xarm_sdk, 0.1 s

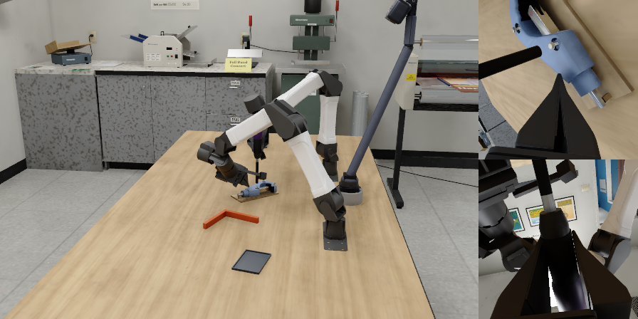R 332 18 187, -8 98 -17, -100 -8 0, 29. L 367 25 50, -17 -72 -67, 37 59 -72, 0. Camera 153 1757 693, 13 -95 -30, -99 -14 0
right.set_servo_cartesian([331.7, 17.8, 187.2, -178.8, 80.1, -84.4])
right.set_gripper_position(333)
left.set_servo_cartesian([366.9, 25.4, 50.5, -133.1, 9.7, 157.8])
left.set_gripper_position(0)

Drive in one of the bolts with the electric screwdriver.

right.set_servo_cartesian([331.4, 17.8, 186.3, -179.0, 80.1, -84.6])
right.set_gripper_position(220)
left.set_servo_cartesian([366.8, 25.3, 50.6, -133.1, 9.8, 157.8])
